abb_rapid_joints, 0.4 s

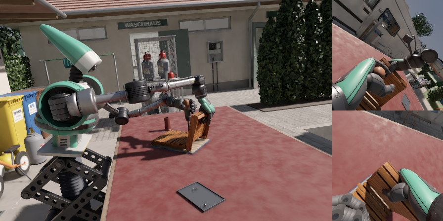R joints 107 -2 -99 28 94 -80 59, 681 -12 139, -35 29 -89, 81 -37 -45, 0, tips 20 41 124, 21 54 125, 5 46 124, -12 45 119, -27 84 110. L joints 46 29 -24 90 97 -44 37, 625 50 212, -9 -99 -9, -99 9 7, 29, tips 15 -23 125, 21 -67 126, 4 -67 125, -12 -68 121, -29 -71 109. Torso joints 181. Base. Camera 359 -1144 481, 12 97 -22, 99 -14 -9
T_ROB_R: MoveAbsJ [106.7,-2.1,-98.8,28.3,94.5,-79.6,58.6], vmax, fine, tool0;
T_ROB_R: g_MoveTo 0.0;
T_ROB_R: Set_thumb [19.8,40.8,123.6];
T_ROB_R: Set_index [20.8,54.4,125.4];
T_ROB_R: Set_middle [5.0,46.1,123.9];
T_ROB_R: Set_ring [-11.9,45.1,119.3];
T_ROB_R: Set_little [-27.3,84.1,109.8];
T_ROB_L: MoveAbsJ [46.1,29.4,-24.1,89.5,96.8,-44.2,37.3], vmax, fine, tool0;
T_ROB_L: g_MoveTo 29.4;
T_ROB_L: Set_thumb [14.7,-22.7,124.8];
T_ROB_L: Set_index [20.7,-66.9,125.7];
T_ROB_L: Set_middle [3.9,-67.3,125.3];
T_ROB_L: Set_ring [-12.5,-68.0,121.3];
T_ROB_L: Set_little [-28.5,-71.2,109.3];
Set_torso [180.9];
Set_base [0.0,0.0,0.0];

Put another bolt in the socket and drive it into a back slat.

T_ROB_R: MoveAbsJ [107.4,-1.5,-99.5,31.6,93.6,-78.6,60.3], vmax, fine, tool0;
T_ROB_R: Set_thumb [22.0,81.3,98.6];
T_ROB_R: Set_index [18.9,29.4,113.4];
T_ROB_R: Set_middle [5.7,36.7,117.9];
T_ROB_R: Set_ring [-11.8,44.3,119.2];
T_ROB_R: Set_little [-27.7,84.7,109.7];
T_ROB_L: MoveAbsJ [47.7,28.8,-25.3,88.4,96.6,-45.4,38.1], vmax, fine, tool0;
T_ROB_L: g_MoveTo 26.3;
T_ROB_L: Set_thumb [15.4,-25.9,124.6];
T_ROB_L: Set_middle [3.9,-67.4,125.2];
T_ROB_L: Set_ring [-12.4,-68.1,121.3];
T_ROB_L: Set_little [-27.6,-70.2,109.4];
Set_base [-0.1,0.0,0.0];
